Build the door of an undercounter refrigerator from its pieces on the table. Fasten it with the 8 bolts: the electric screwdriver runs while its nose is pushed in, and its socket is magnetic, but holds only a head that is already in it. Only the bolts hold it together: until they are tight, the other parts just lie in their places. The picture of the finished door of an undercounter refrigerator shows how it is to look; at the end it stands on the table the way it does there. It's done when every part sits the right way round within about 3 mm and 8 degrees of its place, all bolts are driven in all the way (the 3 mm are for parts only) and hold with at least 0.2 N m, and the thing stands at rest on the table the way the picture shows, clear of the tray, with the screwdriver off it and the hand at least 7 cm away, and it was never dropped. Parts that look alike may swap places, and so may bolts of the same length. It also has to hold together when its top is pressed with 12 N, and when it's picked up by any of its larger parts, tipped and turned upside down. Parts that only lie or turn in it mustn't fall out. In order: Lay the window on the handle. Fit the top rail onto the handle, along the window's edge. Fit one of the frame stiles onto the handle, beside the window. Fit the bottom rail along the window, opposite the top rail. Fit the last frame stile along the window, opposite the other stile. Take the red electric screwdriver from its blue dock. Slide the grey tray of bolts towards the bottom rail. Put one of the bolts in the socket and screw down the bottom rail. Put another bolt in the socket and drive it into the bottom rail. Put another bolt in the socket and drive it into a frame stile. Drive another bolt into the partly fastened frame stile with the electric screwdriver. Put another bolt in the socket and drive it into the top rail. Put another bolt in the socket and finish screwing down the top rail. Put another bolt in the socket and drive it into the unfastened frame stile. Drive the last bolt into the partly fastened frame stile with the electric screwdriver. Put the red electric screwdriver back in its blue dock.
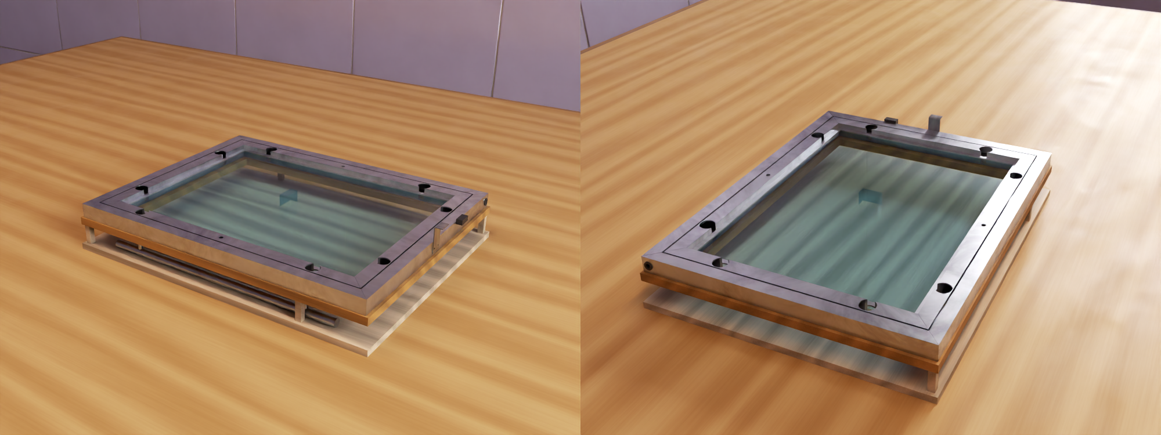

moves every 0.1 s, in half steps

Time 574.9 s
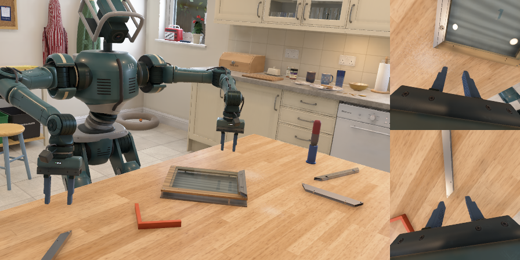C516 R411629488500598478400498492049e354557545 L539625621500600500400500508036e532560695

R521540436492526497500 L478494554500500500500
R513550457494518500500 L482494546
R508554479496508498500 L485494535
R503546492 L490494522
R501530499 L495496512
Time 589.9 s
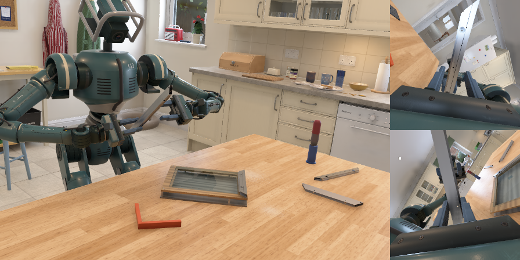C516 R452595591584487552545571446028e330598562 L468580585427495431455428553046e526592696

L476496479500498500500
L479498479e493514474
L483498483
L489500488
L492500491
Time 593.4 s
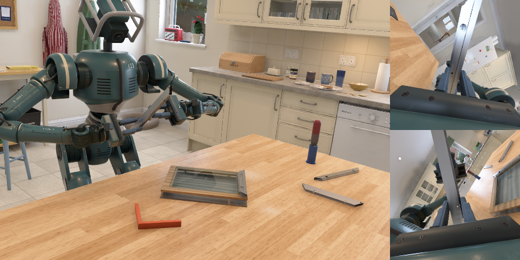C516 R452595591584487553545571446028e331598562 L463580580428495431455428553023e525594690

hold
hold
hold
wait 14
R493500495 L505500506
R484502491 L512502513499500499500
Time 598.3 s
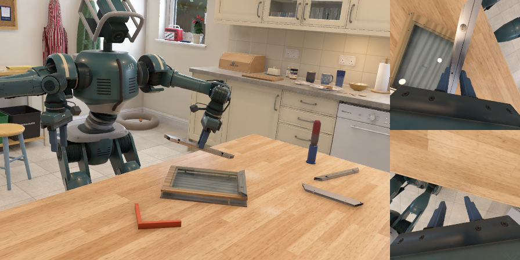C516 R390610550503600502477502403044e316568562 L511620608475597499491498600023e530575683

L535526512499520472500
R499500499499500501500 L533530511499520472500
L528536507500516476500
L522542507500512482500
L512546505498508489500e500508506
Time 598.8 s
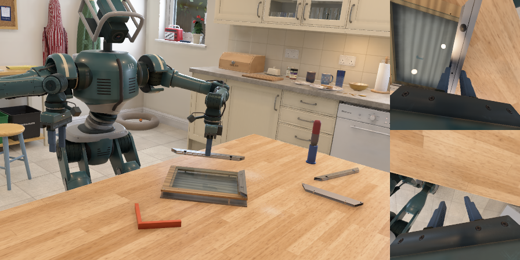C516 R389610550500600500477500403044e316568562 L519629610497600501507499600023e530576685

Re500494500 L503548503
L499540501500502497500
L499532501
L499518501500500500500
L500506500
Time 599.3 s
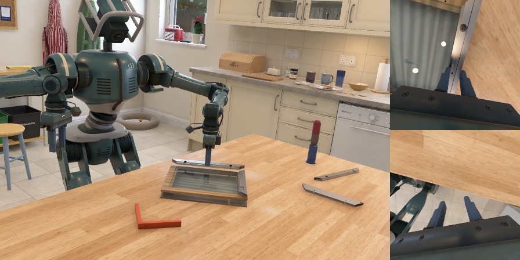C516 R389610550500600500477500403044e316567562 L519638611500600500509500600023e530578685

hold
hold
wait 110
L500504503
L502510506500500503500
L501512504
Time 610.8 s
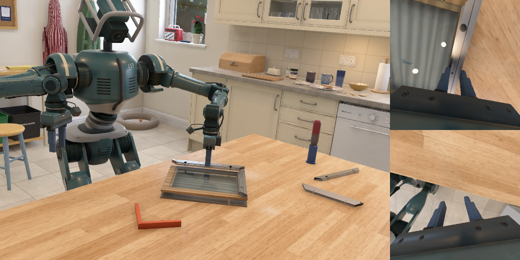C516 R389610550500600500477500403044e316567562 L519639612499600500509500600023e530579686

L501510501
L499508499
L500508497
L499504496
L500500494
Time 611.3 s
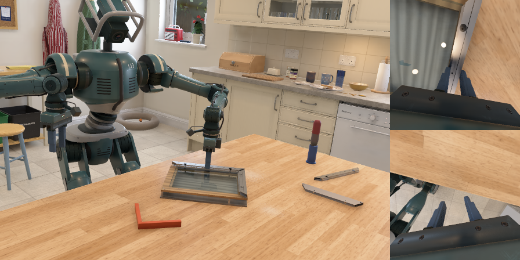C516 R389610550500600500477500403044e316567562 L519641611499600500509500600023e530580686

L500498494
L500498494
L500500494
L500500494
hold
hold
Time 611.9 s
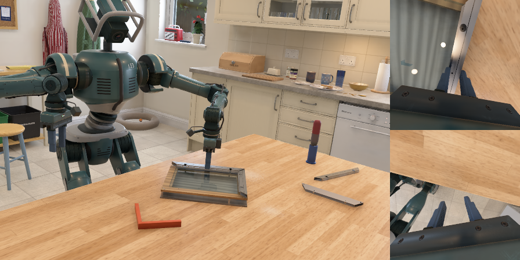C516 R389610550500600500477500403044e316567562 L519641610499600501508499600023e529580684

L500502497
hold
L500502500
hold
L499502501
L499502501
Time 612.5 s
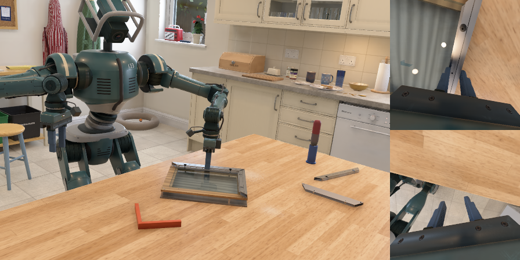C516 R389610550500600500477500403044e316567562 L519642610499600500509500600023e529580685

hold
L501502499
hold
hold
L500500503
L500502503
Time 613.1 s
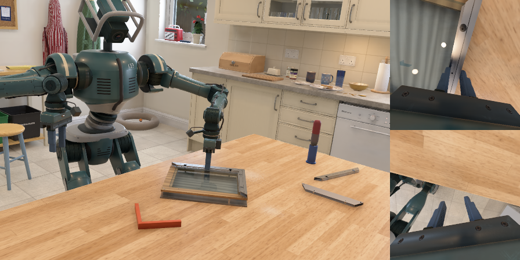C516 R389610550500600500477500403044e316567562 L519642610499600500509500600023e529580685

L499502501
L496502501
hold
L496502498500500500500
L497502497
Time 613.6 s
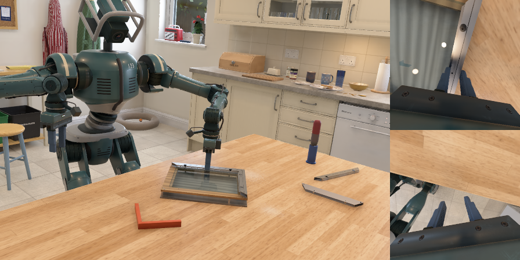C516 R389610550500600500477500403044e316567562 L519642610499600500509500600023e529580685

hold
L499504499
hold
L500506500
hold
L499506501
L499508501
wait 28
L499504501
L500500500501500501515
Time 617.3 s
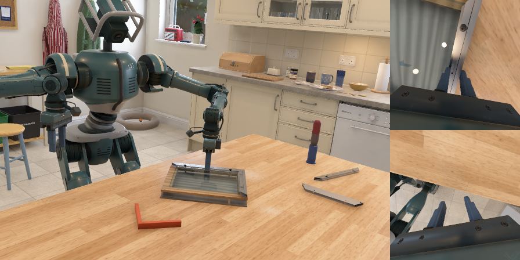C516 R389610550500600500477500403044e316567562 L519642610499600499509501600023e529580685

L499500499501500501513
L499500499500500500500
hold
hold
hold
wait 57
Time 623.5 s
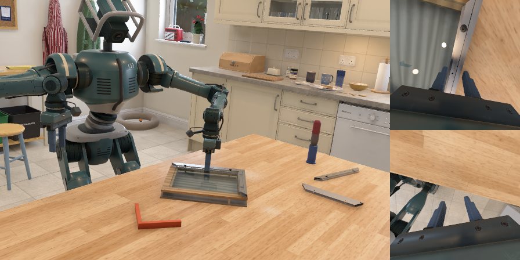C516 R389610550500600500477500403044e316567562 L519642610499600500509500600036e529580685

L500492500
L500480500
L499462499
L499446499
L500450500
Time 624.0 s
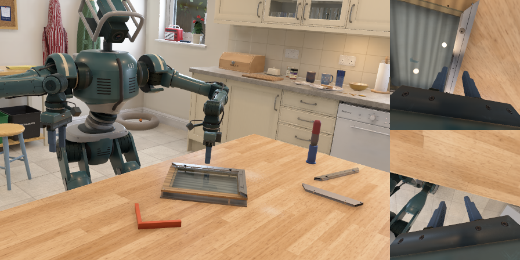C516 R389610550500600500477500403044e316567562 L519633610499600500509501600036e530578685

L500464500
L500482500
hold
hold
L500500500
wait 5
L500498500
Re503510497
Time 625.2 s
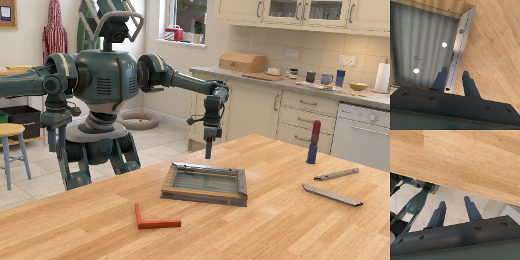C516 R389610550500600500477500403044e316567562 L519630610499600500509500600036e530576685

R500498500e504520496
Re506528495
Re506528495
Re507532493 L500498500
Re510536494
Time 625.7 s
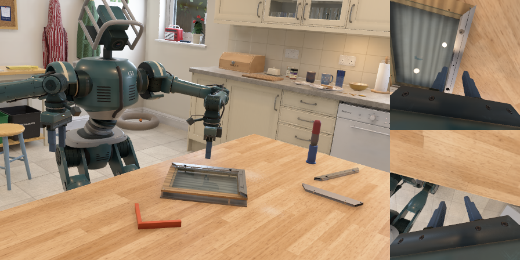C516 R389610550500600500477500403044e317574560 L519630610499600500509501600036e531582685

Re512538492
Re512536492 Le502518496
R500502500e512534492 Le502522496
Re512530492
Re510524494 L500502500
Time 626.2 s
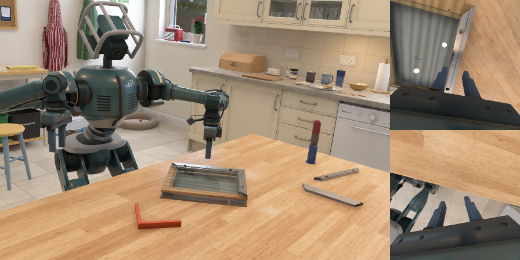C516 R389610550500600500477500403044e320583558 L519630610499600500509500600036e531587684

hold
R500502500e504510496 Le500510497
hold
hold
hold
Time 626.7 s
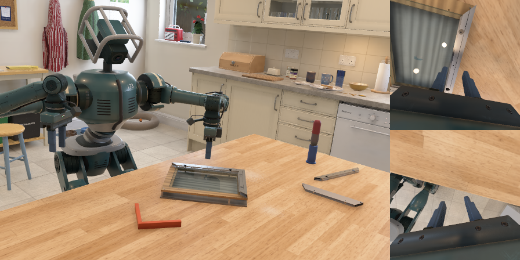C516 R389610550500600500477500403044e321586558 L519630610499600500509500600036e531589684

hold
hold
hold
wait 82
L504496504
L509488510
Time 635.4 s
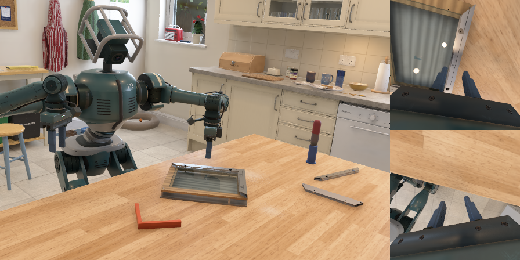C516 R389610550500600500477500403044e321586558 L519629611499600500509500600036e531589684

L516478521
L521472532501500499500
L519472531
L514478522
L508488512
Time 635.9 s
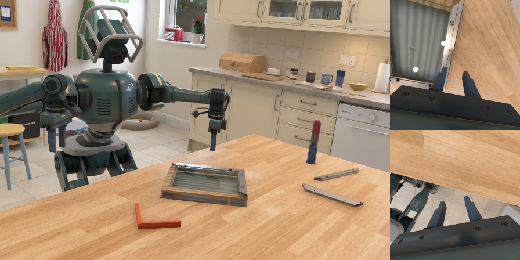C516 R389610550500600500477500403044e321586558 L523623617499600500509500600036e532586690

hold
L501500501
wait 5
B500501498
B498506487
B496514470
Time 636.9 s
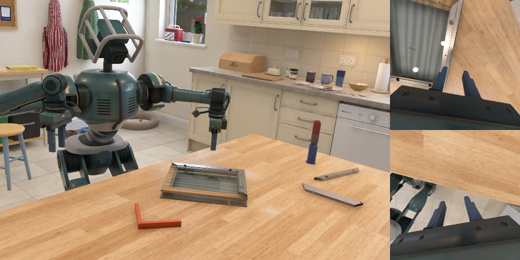C516 R388610550500600500476500403044e320586559 L524623616499600501510500600036e533586689

B494522452
B493528441
R500500500 B492530436
B492529437
L500500500499500499500 B493525445
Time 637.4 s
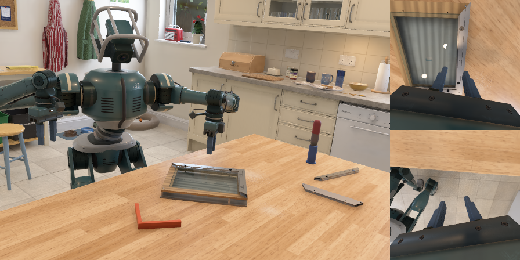C516 R374610567500600500457500410044e309586589 L520623604500600501530500595036e543586673

B495518460
B497510478
B498504489
B495506482
B491513464
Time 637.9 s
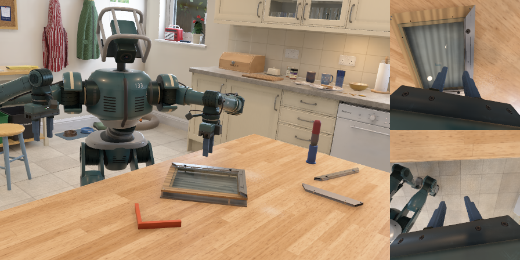C516 R367610575500600500448500414044e305586604 L516623598500600500539500592036e547586665

B487521447
B484525437
B483526435
B484524439
B487520449
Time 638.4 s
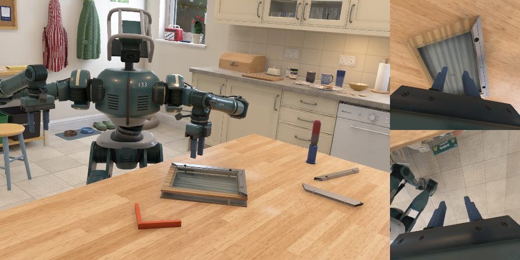C516 R355610599500600500431500428044e300586641 L505623589500600500558500581036e549586648

B491514465
B496507483
B497504488
B492506477
B484512458
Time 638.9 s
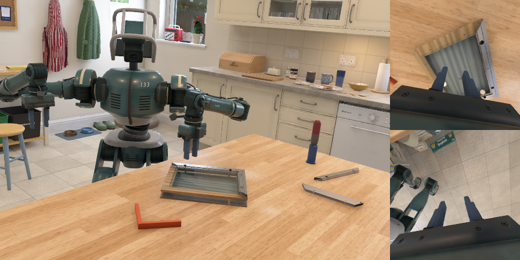C516 R351610610500600500425500434044e300586657 L499623586500600500565500576036e549586641

B479518443
B477521436
B477521437
B479519443
B484514456
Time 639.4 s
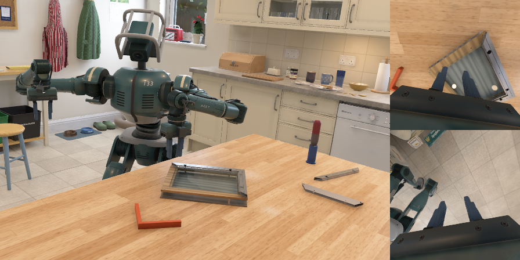C516 R344610641500600500412500452044e304586697 L484623585500600500580500560036e544586628

B491508474
hold
hold
hold
hold
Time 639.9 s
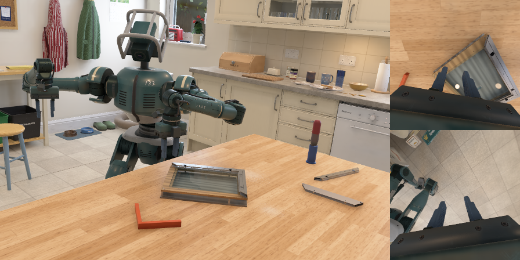C516 R343610647500600500410500456044e306586705 L481623585500600500583500556036e542586625

hold
hold
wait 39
L506500500500500500494
L516500500501500499500
L533502501502498496500
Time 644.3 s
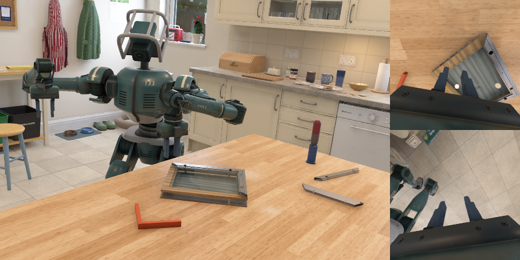C516 R343610647500600500410500456044e306586705 L483623585501600501583499556030e543586626

L558504502502496493500
L581506503502496490500
L596506503504496489500
L603506505504494489500
L604506506505494488500
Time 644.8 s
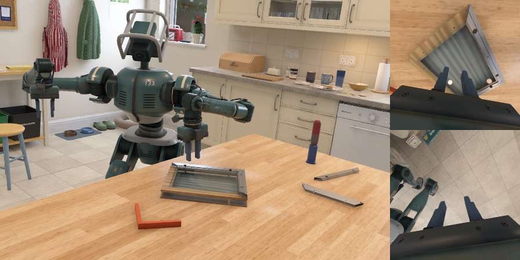C516 R343610647500600500410500456044e306586705 L506625586510599503580490560030e553586634

L604504506505494488500
L606504505504494486500
L607502504504494486500
L606504502505494488500
L603506502504494489500
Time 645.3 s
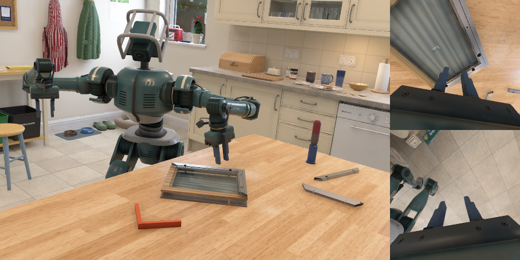C516 R343610647500600500410500456044e306586705 L534626587520598508574479563030e561585645

L606508502502494487500
L606508505504494486500
L607508506504494486500
L606506508502494487500
L604504506504496489500
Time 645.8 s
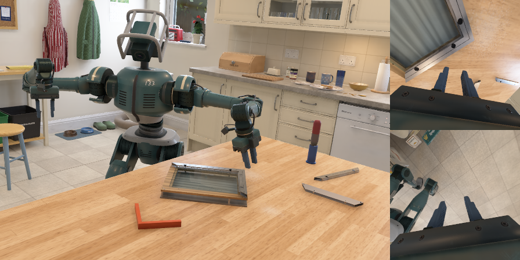C516 R343610647500600500410500456044e306586705 L562628588530594512568469567030e565585653

L603504505505496488500
L602504503504494486500
L602504503502494487500
L606504502502494487500
L606502502504494486500e495494491
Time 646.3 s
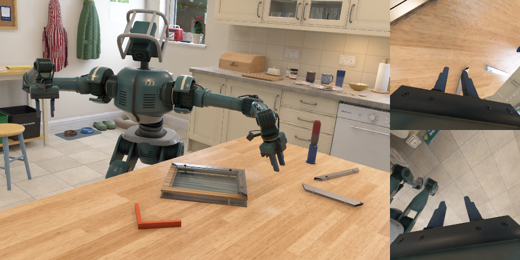C516 R343610647500600500410500456044e306586705 L590629589540590518561460569030e566585654

Re500500500 L606502502504494486500
L605504503502496487500e491500481
Re500506497 L597514504504496489500
L578526503502496490500e487502477
L548548500
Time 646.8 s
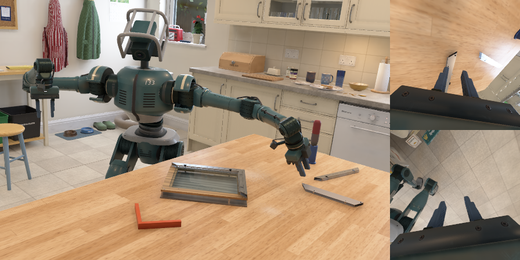C516 R343610647500600500410500456044e306585705 L614633590547585523553452570030e563586649

L523550496499500496500
L509544498
L500526497
hold
L499502499
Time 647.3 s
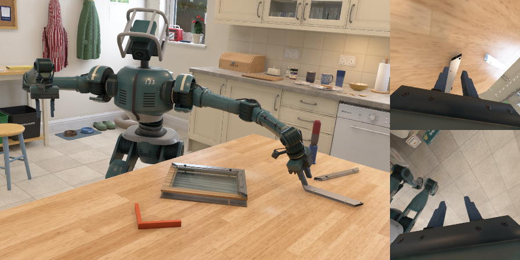C516 R343610647500600500410500456044e306585705 L616641590548585522553451570030e562588647

hold
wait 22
L501504501
L505512503
L512522505499500501500
L515530505
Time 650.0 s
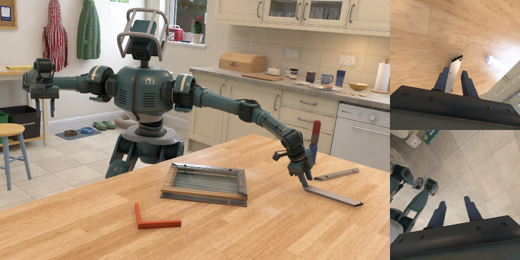C516 R343610647500600500410500456044e306585705 L617644591548585522553452570030e562588647

L515526505497500500500
L512520505
L510514505
L505512503
hold
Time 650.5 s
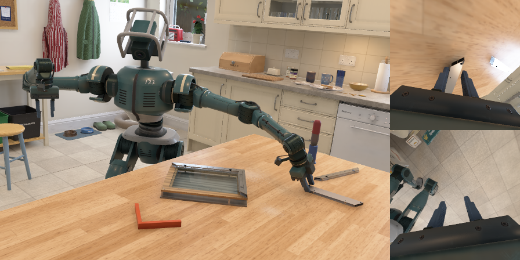C516 R343610647500600500410500456044e306585705 L620649592548585521553453570030e561590647

hold
hold
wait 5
L500500500500500500470
hold
hold
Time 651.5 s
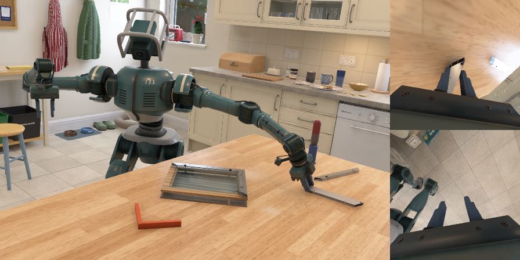C516 R343610647500600500410500456044e306585705 L620649592548585521553453570023e561590647

hold
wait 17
L500490500
L500478500
L496458501499500501500
L487444501
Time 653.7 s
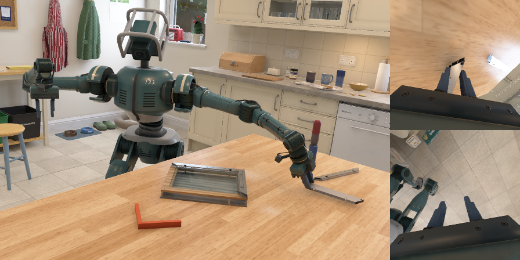C516 R343610647500600500410500456044e306585705 L620644592548585521553453570023e562588648

L466438498498502504500
L446444497499504508500
L425454497498506513500
L410462495496508514500
L403464496496508514500
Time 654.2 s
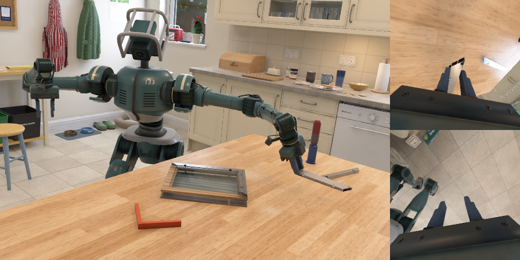C516 R343610647500600500410500456044e306585705 L604630591542589517560459569023e566584655

L400466495496508517500
L395468497496508517500
L395468497496508517500
L397466495498508515500
L400464493498506515500
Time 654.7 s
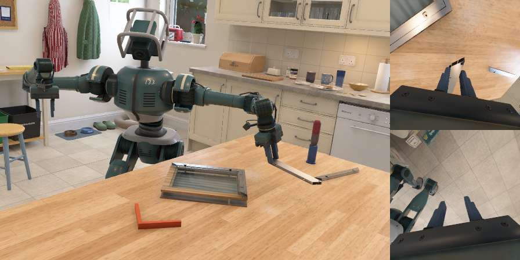C516 R343610647500600500410500456044e306585705 L578621590530595511570470565023e567582658

L401464491496508517500
L399464491496508517500
L400466493496508517500
L401468491498508515500e489492475
Re500500500 L403470493496508514500
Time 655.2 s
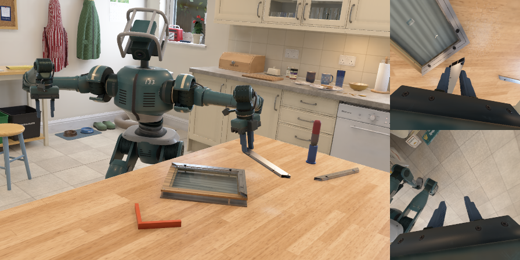C516 R343610647500600500410500456044e306584706 L552612589518598506578483561023e565582653

L400468493495508515500e486484472
Re500506497 L398468494496508517500
L400464495496508517500e482480468
Re499510496 L407470494498508513500
L418470492496506511500e479484468
